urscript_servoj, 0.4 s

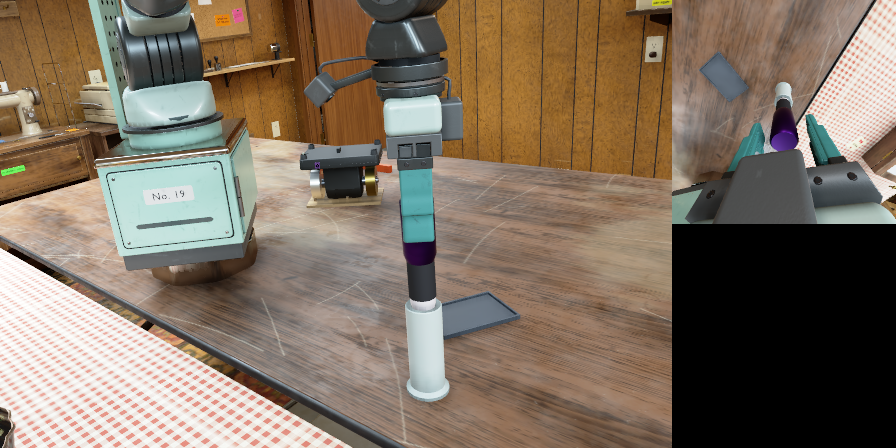R joints 68 44 25 93 -23 49 -26, 328 -441 209, 0 0 -100, -14 -99 0, 60. Camera 243 -975 408, 0 94 -35, 99 -4 -10
servoj([1.1938, 0.7619, 0.4367, 1.6243, -0.3958, 0.8506, -0.4511])
rq_move(92)

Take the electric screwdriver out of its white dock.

servoj([1.1709, 0.8270, 0.4009, 1.6340, -0.4222, 0.7713, -0.4329])
